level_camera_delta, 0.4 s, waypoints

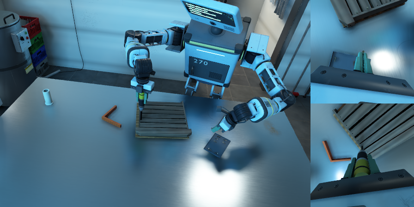R -17 756 964, 0 100 0, 93 0 -36, 32. L 387 871 887, -40 88 27, 57 1 82, 2. Base. Camera 937, 5 63 78, 100 -7 0

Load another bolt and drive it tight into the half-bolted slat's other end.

R500505501500500500482 L443466579542498562501 B500500500
